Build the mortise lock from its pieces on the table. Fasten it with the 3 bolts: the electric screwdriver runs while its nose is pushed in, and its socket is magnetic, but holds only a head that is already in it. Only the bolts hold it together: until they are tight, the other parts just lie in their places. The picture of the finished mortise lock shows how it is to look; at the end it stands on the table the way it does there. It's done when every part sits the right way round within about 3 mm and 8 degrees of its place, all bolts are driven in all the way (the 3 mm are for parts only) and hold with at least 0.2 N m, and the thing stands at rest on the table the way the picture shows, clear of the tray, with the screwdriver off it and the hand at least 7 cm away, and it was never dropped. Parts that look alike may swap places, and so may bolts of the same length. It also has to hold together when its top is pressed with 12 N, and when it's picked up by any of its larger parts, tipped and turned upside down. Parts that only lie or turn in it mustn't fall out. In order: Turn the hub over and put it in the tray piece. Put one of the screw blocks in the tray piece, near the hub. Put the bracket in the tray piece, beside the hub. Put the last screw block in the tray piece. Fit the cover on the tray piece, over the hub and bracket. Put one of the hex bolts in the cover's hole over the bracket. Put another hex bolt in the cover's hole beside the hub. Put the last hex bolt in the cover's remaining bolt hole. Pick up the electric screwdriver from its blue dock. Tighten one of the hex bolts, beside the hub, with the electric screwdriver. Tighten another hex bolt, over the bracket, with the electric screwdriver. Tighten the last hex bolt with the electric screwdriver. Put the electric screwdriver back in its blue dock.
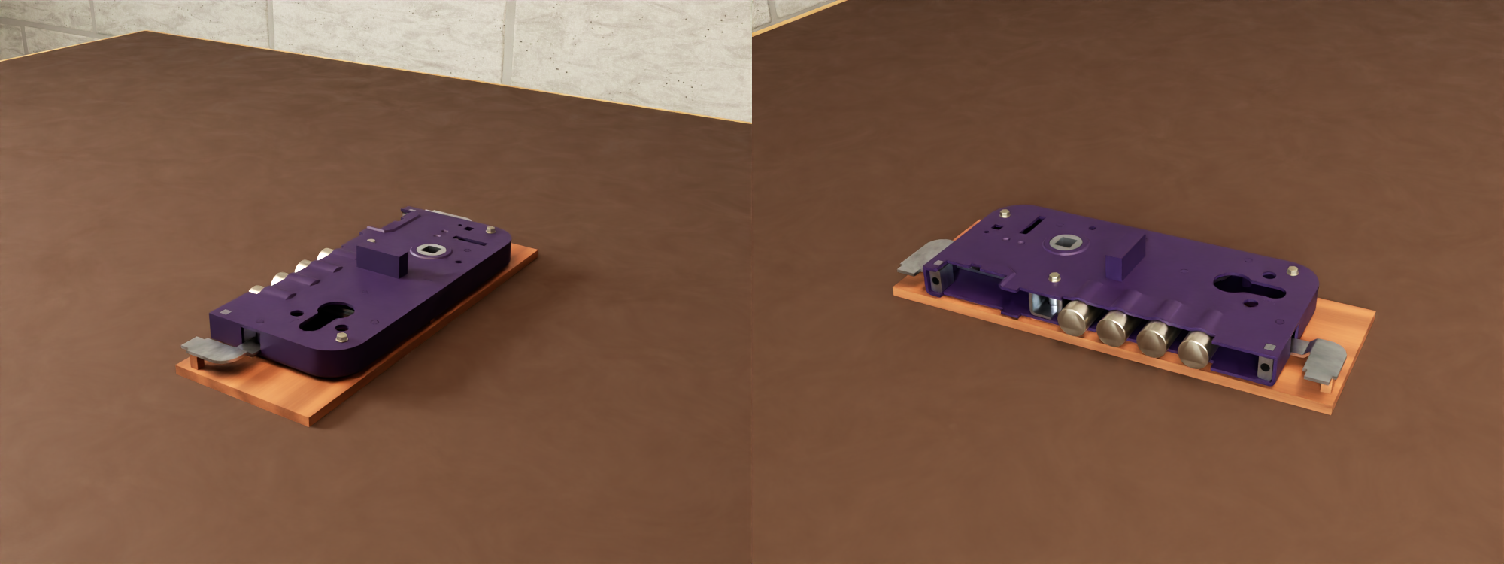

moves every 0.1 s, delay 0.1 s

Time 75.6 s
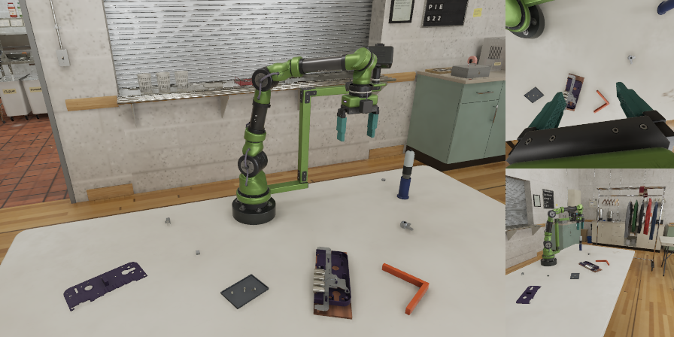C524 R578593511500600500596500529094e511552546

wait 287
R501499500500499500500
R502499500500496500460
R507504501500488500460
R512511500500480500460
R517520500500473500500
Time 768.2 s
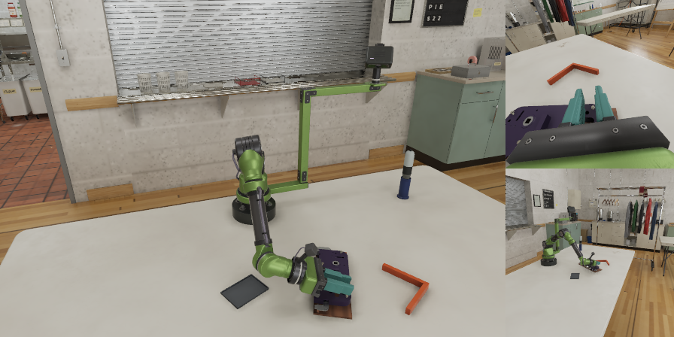C524 R560666431595531494494500400022e496590485

hold
hold
hold
hold
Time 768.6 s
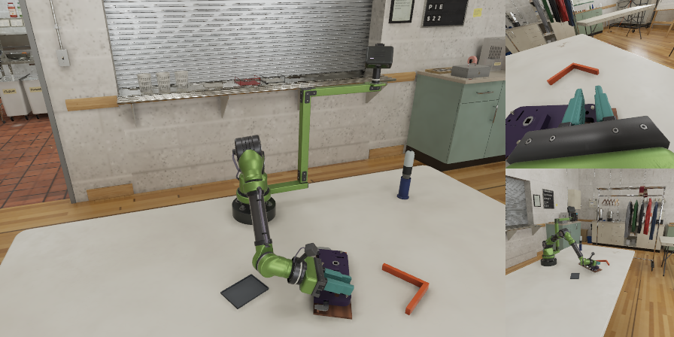C524 R560666431595531494494500400022e496590485

hold
hold
hold
hold
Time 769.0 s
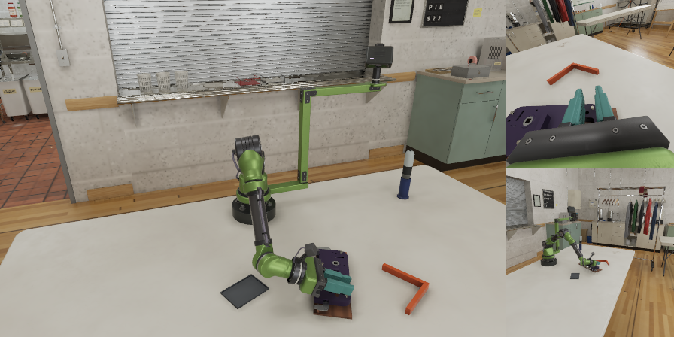C524 R560667431595531494494500400022e496590485

hold
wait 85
R501498502
R503495503500499501540
R508492511500498502540
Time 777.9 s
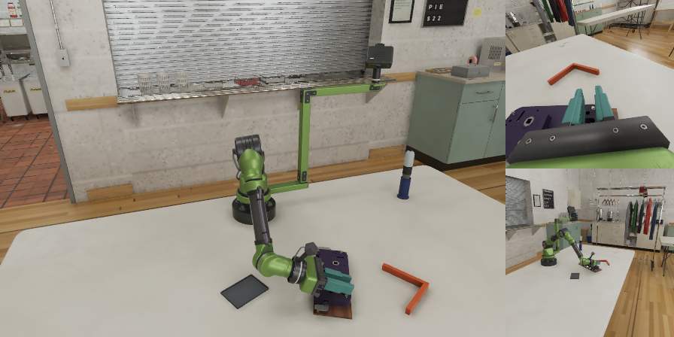C524 R560666432595531494494500400022e496590485

R513490522499497503540
R519489532498496504540
R524490538498495505540
R525491541498494506533
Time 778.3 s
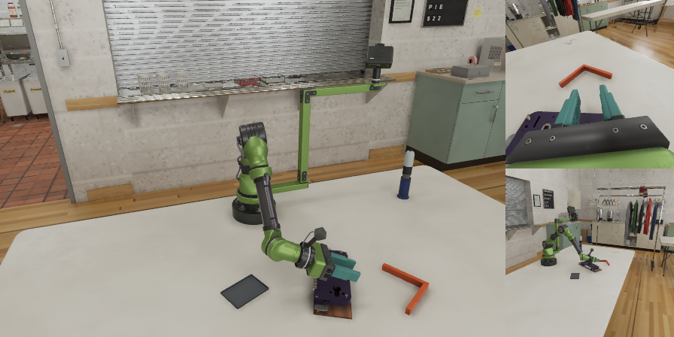C524 R568661445593537499500497400051e500580492

R525490541498493506500
R526490540498493506500
R527491541498493505500
R527491542499493505500
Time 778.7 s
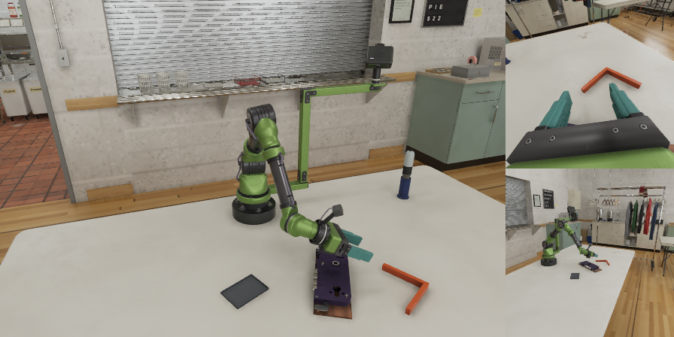C524 R578657460590544506509494401070e505572499

R527491542499493505500
R528491542499493505500
R527492542498492505500
R527492542498492504500
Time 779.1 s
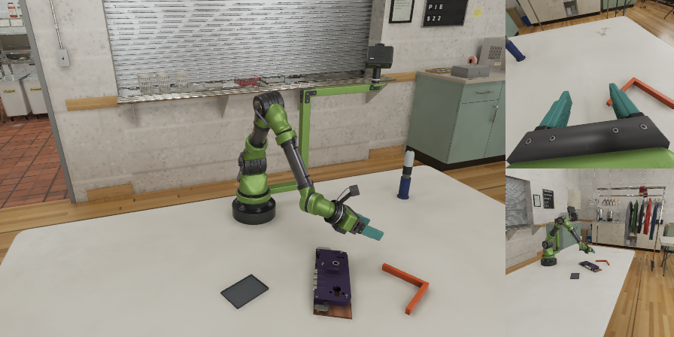C524 R591653481584552515522493403070e512564512

R528492542499492504500
R528492543499492504500
R527492543499493504500
R527491542500493503500
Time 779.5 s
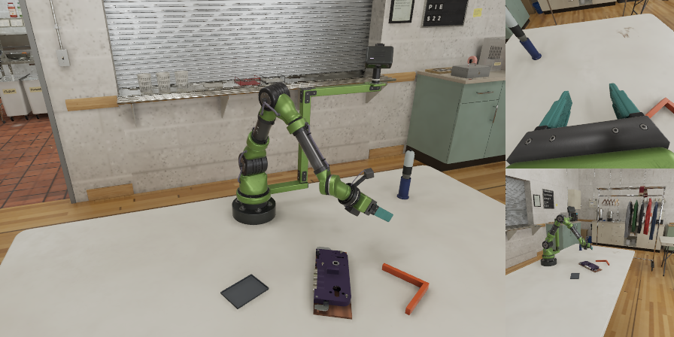C524 R603650500579557523533493406070e517560520

R527491542500492503500
R527490542499492503500
R527490542499492503500
R527489542500492503500
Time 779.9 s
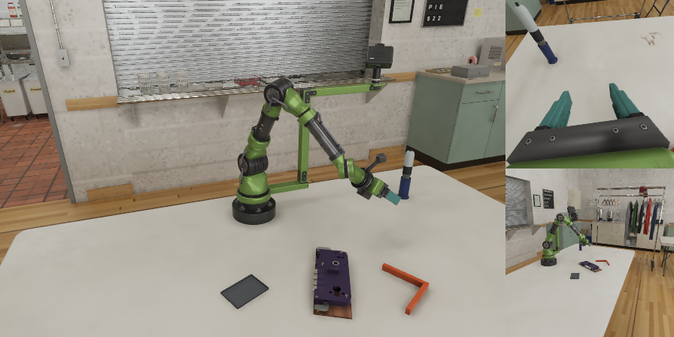C524 R615646519573561532544494411070e521559526

R526489542500492503500
R525490542500492502500
R524491542500491502500
R524491541501491502500
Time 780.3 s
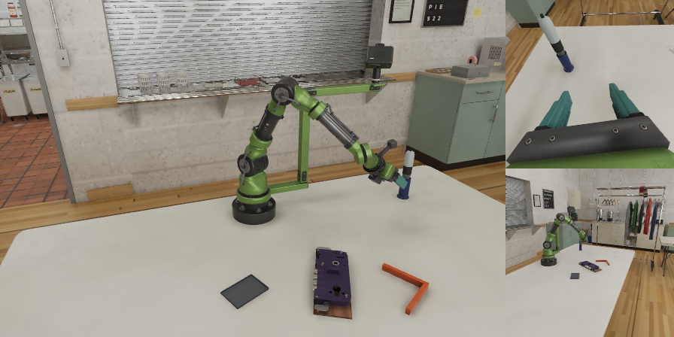C524 R625642535567563539554496416070e525559530

R525490540501492502500
R526490541501492501500
R527491541501492501500
R526491541501492501500
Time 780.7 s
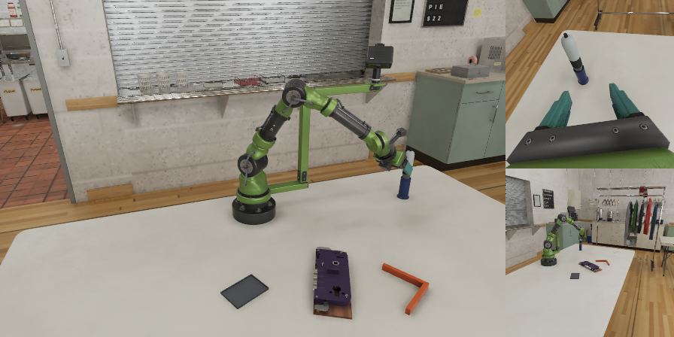C524 R637637556558565549565499424070e536563534

R525490539501492501500
R520491531501494500500
R514494521501496500500
R507497511
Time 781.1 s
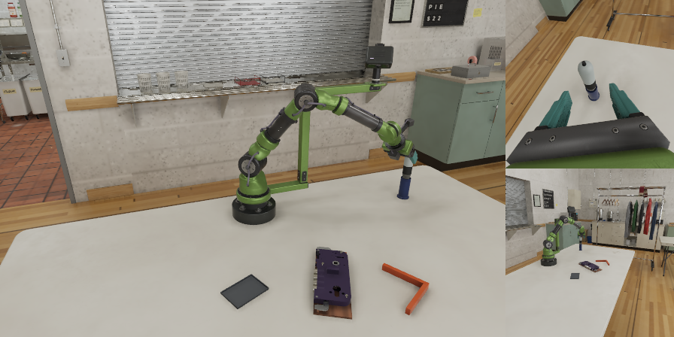C524 R646634569552565555572500431070e543567538

R503499504
hold
hold
hold
hold
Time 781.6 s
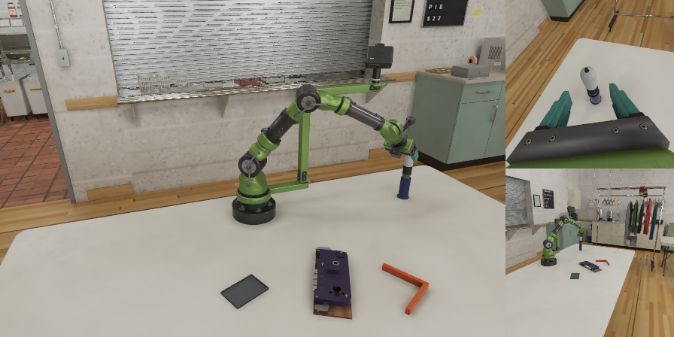C524 R646633571552565556573500431070e544567538

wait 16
R503504503
R508510508
R510513510
R510513510
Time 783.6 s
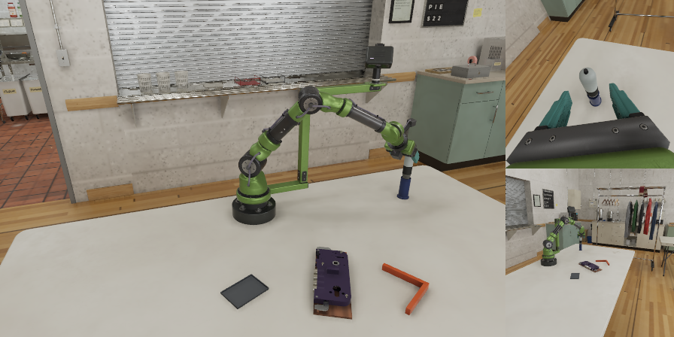C524 R649636573552565556573500431070e546569538

R510512509500500499500
R509511509
R508510509
R507510508
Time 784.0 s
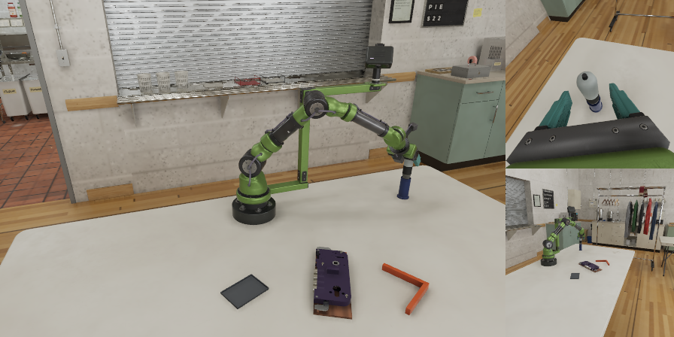C524 R653642577553564556573500431070e552574539

R506508507
R506507506
R505506505
R504505504500500500460
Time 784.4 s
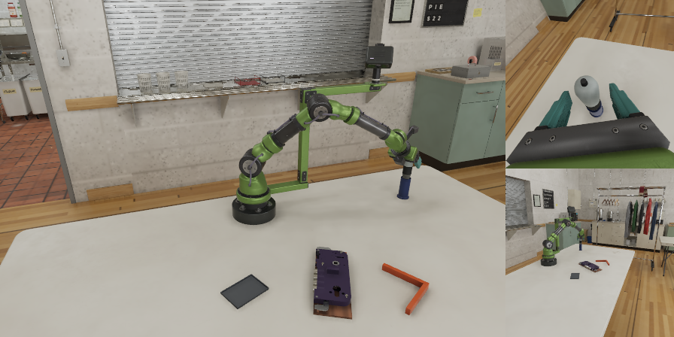C524 R655645580553564556573500431070e554576540

R503502502500500500460
R501500501500500500460
R500500500500500500460
R500500500500500500460
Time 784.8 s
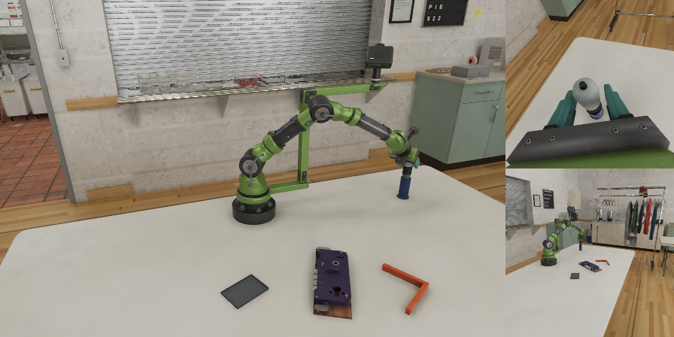C524 R656646581553564556573500431038e555577541

R500500500500500500490
R500500500500500499490
R500500500500500499490
hold
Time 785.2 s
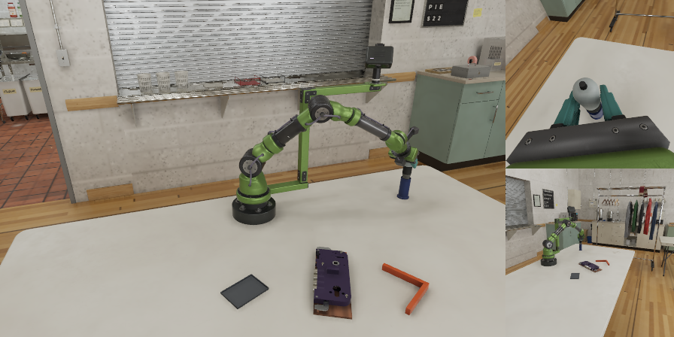C524 R656646581553564556573500431038e555577540

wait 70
R500499500
R500497500
R501492500
R501486500e497497497
R500481500
R499478499e494495495
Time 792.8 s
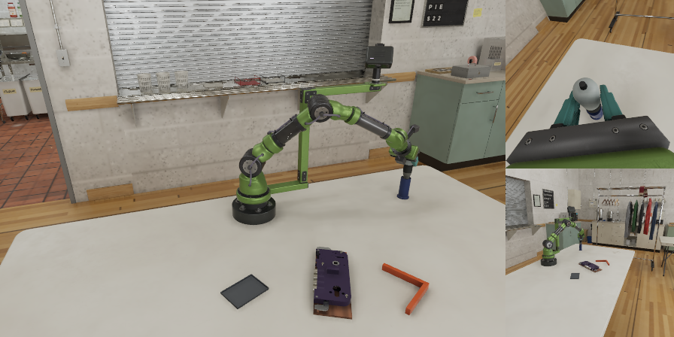C524 R656642581553564556573499431038e554576540

R499475499
R500472499500500500500
R499472500
R498474498
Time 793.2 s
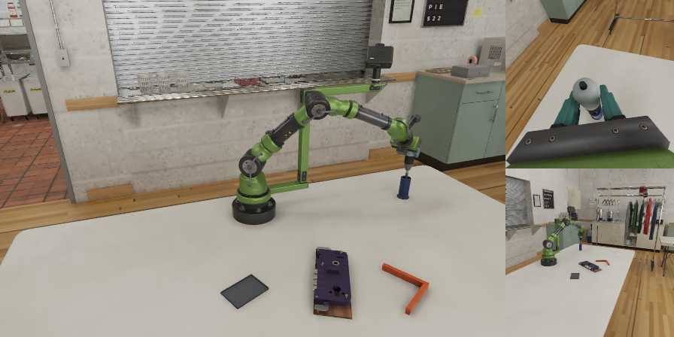C524 R656633580553564556573500431038e552573540

R496478495
R493485492
R489492488
R486497485
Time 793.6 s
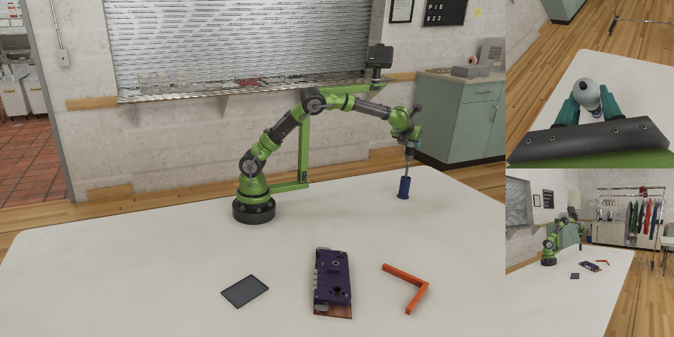C524 R654623578553564555573499431038e547569540

R484500482
R481503481
R479506479500499500500
R477507477499498500500
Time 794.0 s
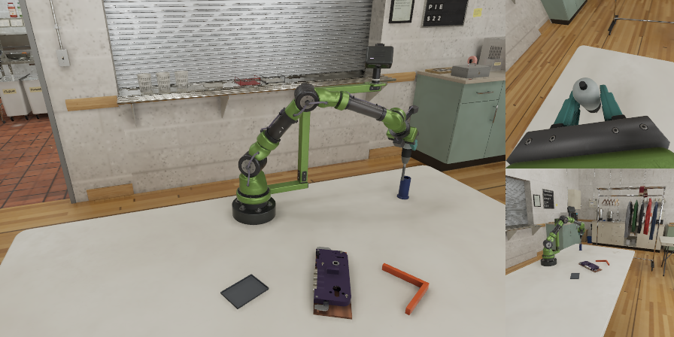C524 R646624570553564556573499431038e540565536

R475507475495495501500
R472507472489490501500
R470507469484483501500
R468507466481478503500
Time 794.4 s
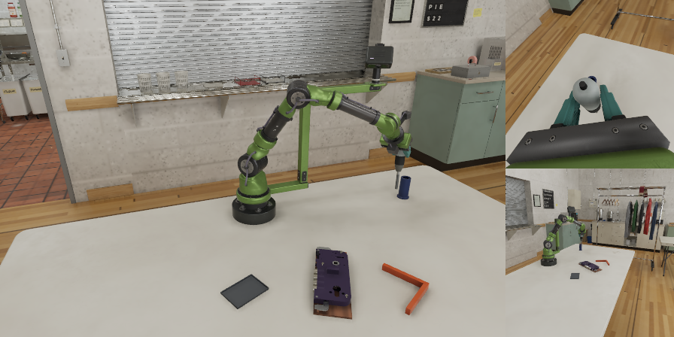C524 R635628558547571553580492440038e534562534

R467505464481475504500
R467504463482472504500
R467503462484471504500
R466504463486471505500
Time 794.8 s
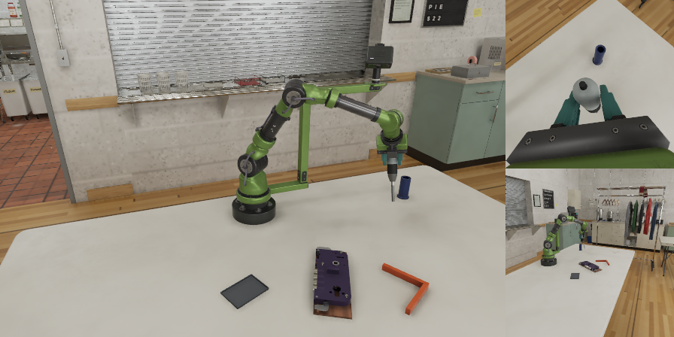C524 R621630542524586545596485479038e533562531

R466504463487470506500
R466503464489469507500
R466503464492468508500
R466502462494468509500
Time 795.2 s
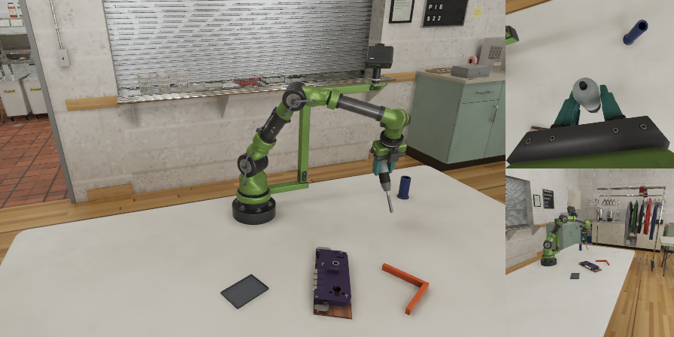C524 R606631527498594534597493525038e534564527

R467502462496468510500
R467502463498469511500
R466502463500469512500
R465502462501469513500
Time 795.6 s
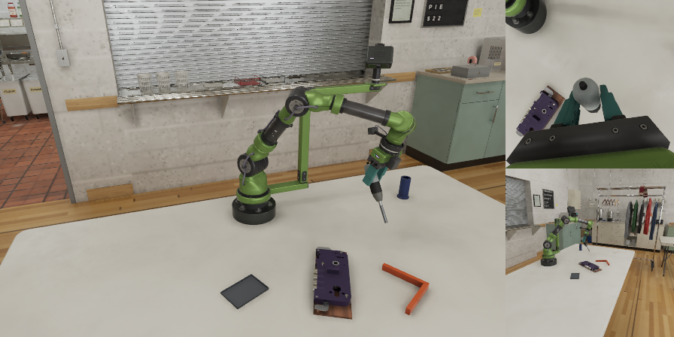C524 R591633510470593523575508566038e536568522

R465501462504470514500
R466500462506471515500
R467500462508471515500
R468499463509472516500
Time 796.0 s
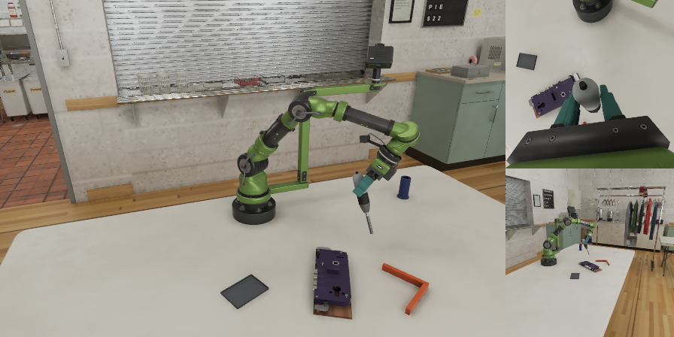C524 R576633494445583510536513592038e539571519

R471500466510476516500
R475502470510480515500
R482503478507486511500
R490503488504492506500
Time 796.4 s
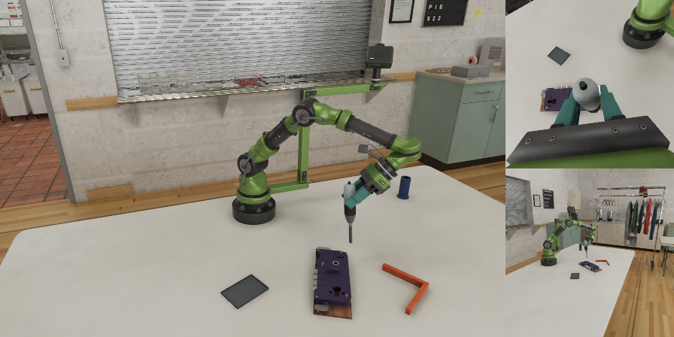C524 R564634480426568500502503600038e542574518

R496503495
R499501498500499501500
hold
hold
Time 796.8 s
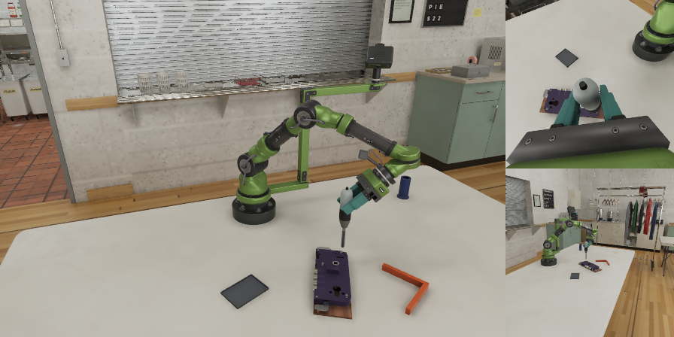C524 R563635478424565498497500600038e542575517

hold
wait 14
R500501500
R499505500
R499507500
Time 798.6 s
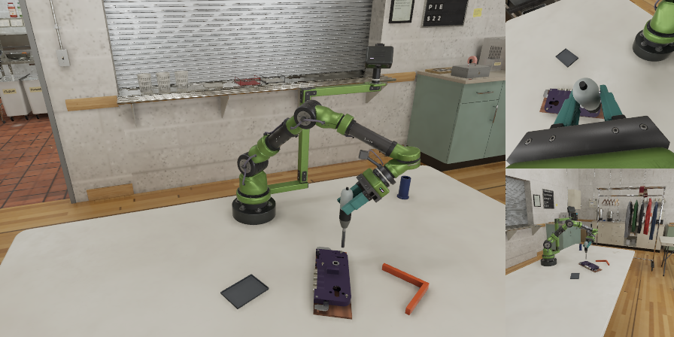C524 R563636478424565497497500600038e542575517

R498507500
R499506500
R500505501
R500503500
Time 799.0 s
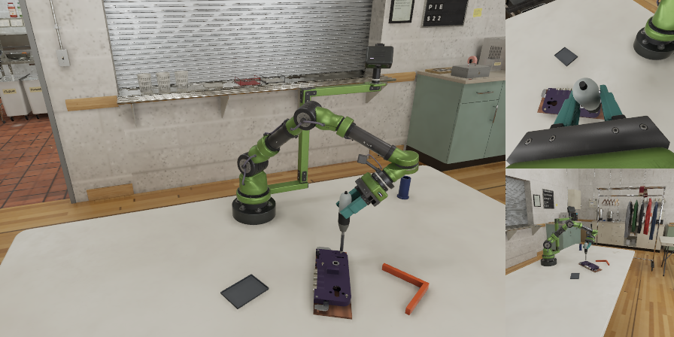C524 R562639478424565497497500600038e542576516

R500502500
R500502500
R500502500
R500502500
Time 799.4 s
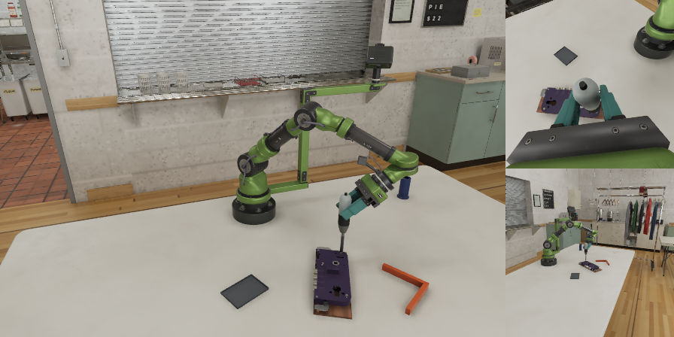C524 R562639478424565497497500600038e542576516

R500503501
hold
R500503501
R499504501
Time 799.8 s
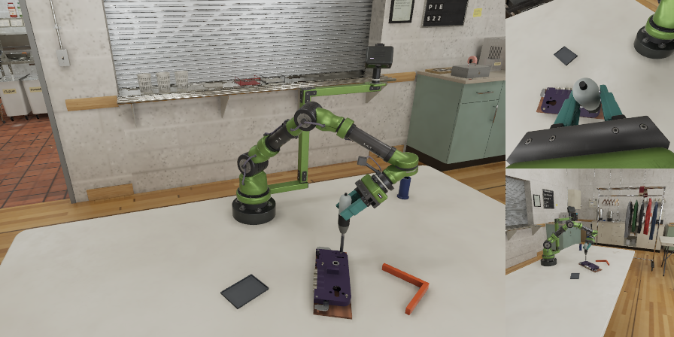C524 R562640478424565497497501600038e542576516

hold
R500504500
R500505500
hold
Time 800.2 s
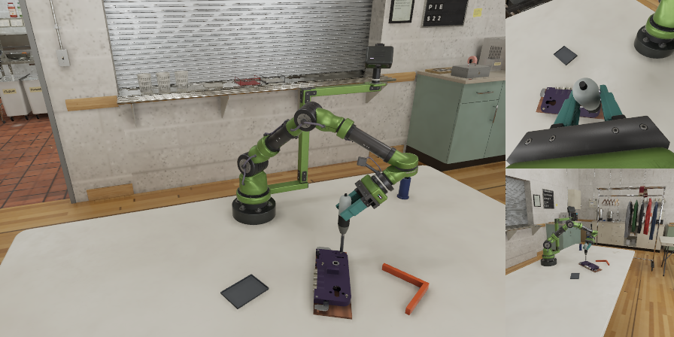C524 R562640478424565497497500600038e542576515

hold
R500503500
hold
hold
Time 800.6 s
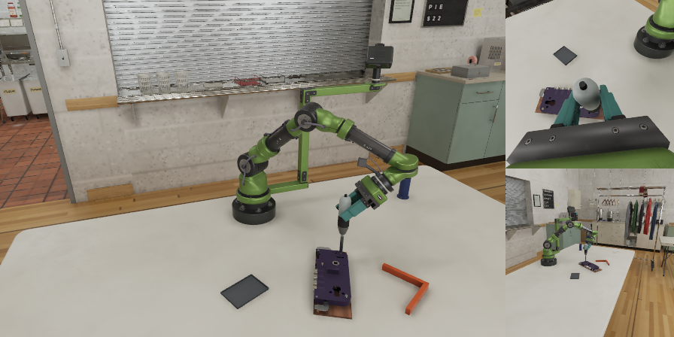C524 R562641478424565498497500600038e542576515

Re511498517
hold
hold
hold
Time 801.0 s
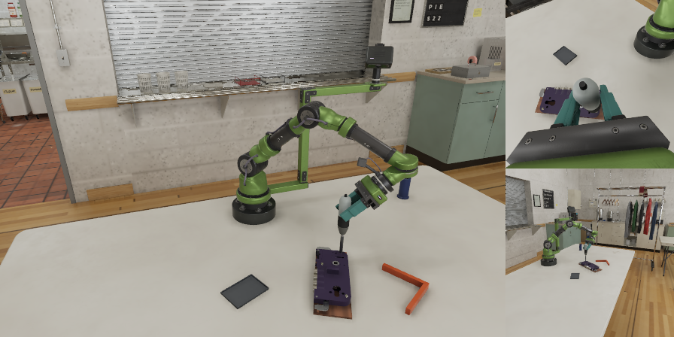C524 R562641478424565498497500600038e545576520

R500503500
R500504500
hold
R500504500
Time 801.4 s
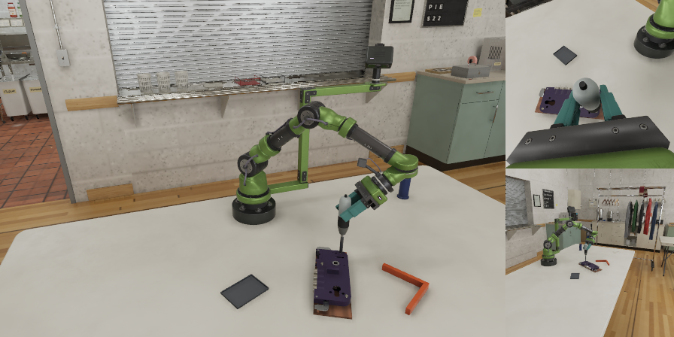C524 R562641478424565497497500600038e545576520

hold
R500504500
hold
hold
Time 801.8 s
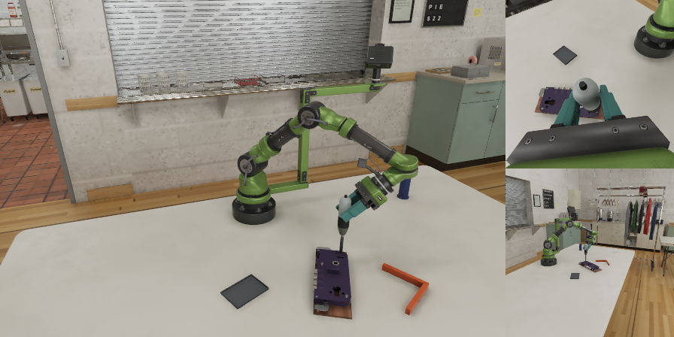C524 R562641478424565498497500600038e545576520

R500504500
hold
hold
hold
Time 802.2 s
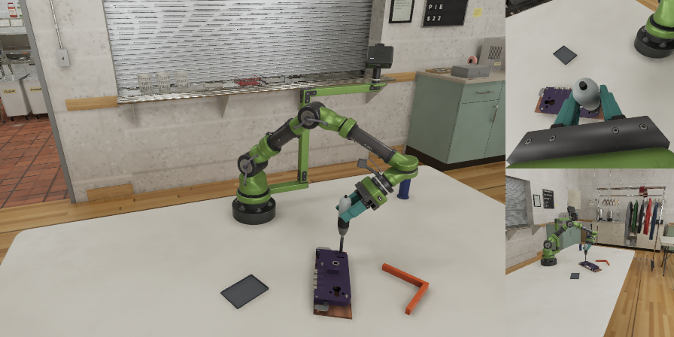C524 R562641478424565498497500600038e545576519

hold
hold
hold
R499503501500500500490
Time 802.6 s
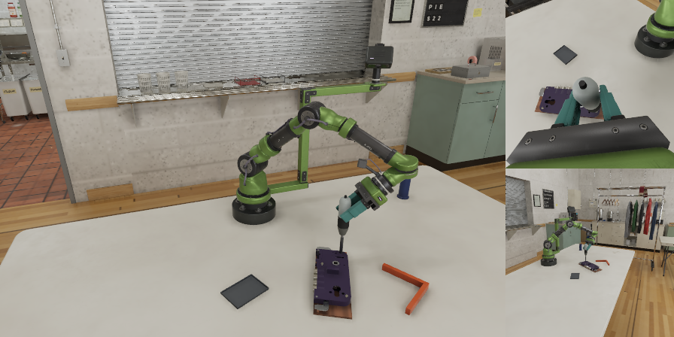C524 R562642478424565497496501600038e545576519

R499503501500501500490
R499504501500501500490
hold
hold
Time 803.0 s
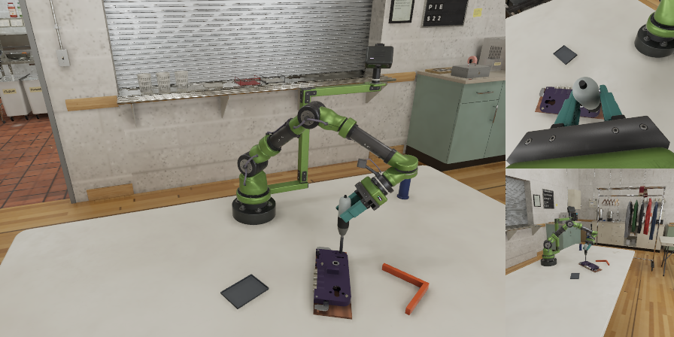C524 R562642478424565497497501600038e545576520

R499503500
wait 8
Re508500510
hold
hold
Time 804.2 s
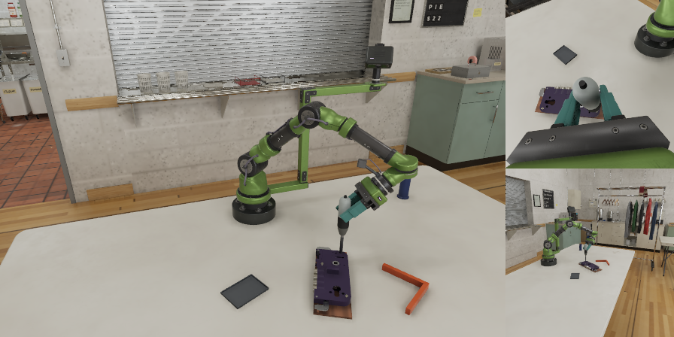C524 R562641478424565497497501600038e547576522

R499502500
R499500500
R499498500
R499497501
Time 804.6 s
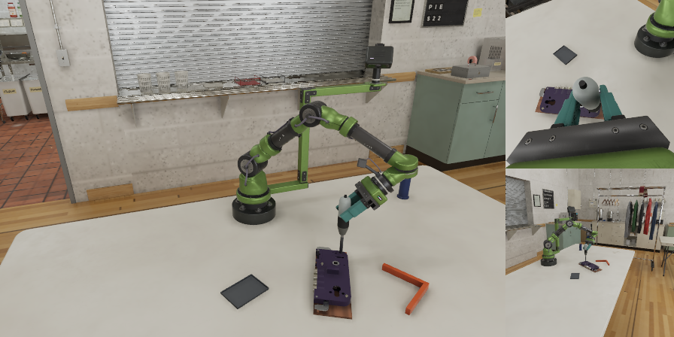C524 R562641478424565497497501600038e547576522

R499497501
R500496500
R500494500
R500494500
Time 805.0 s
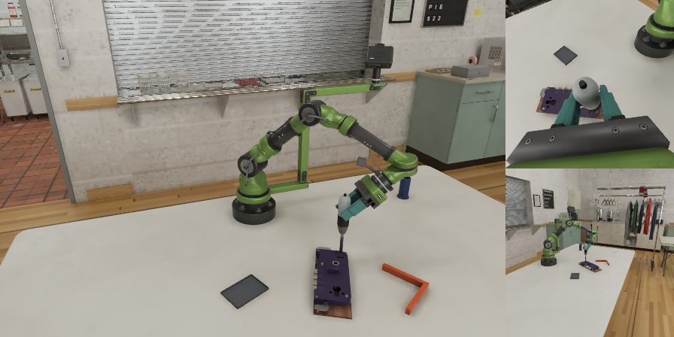C524 R562640478424565497497501600038e547575523

R500495500
hold
hold
hold
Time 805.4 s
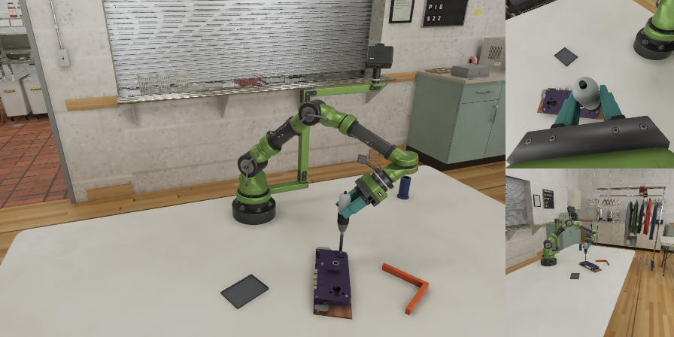C524 R562638478424565497497501600038e547575523

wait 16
R500499500
R500497500
R499494498500499500500
R493491494501497500500
R485490488501494500500
R476491480500490500500
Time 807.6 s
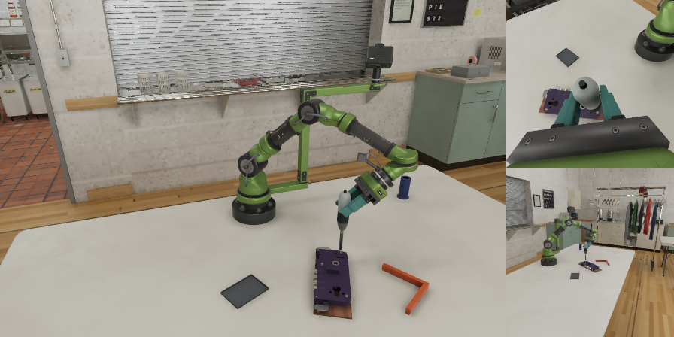C524 R560636477424565495494500600038e544573524

R471493475500487500500
R472497476500487500500
R477500480500489500500
R486502488500493500500
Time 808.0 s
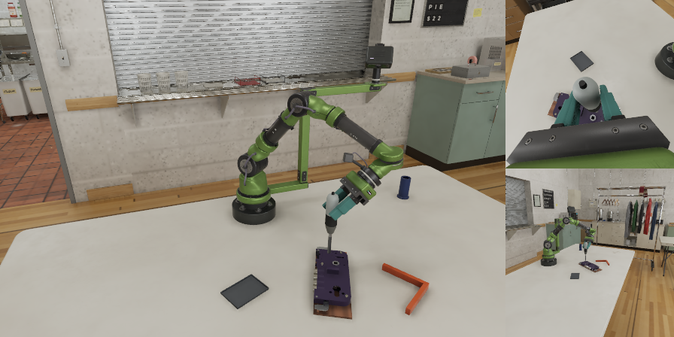C524 R550634467426565483478500598038e537568524

R493502494500497500500
R498501498500499501500
hold
hold
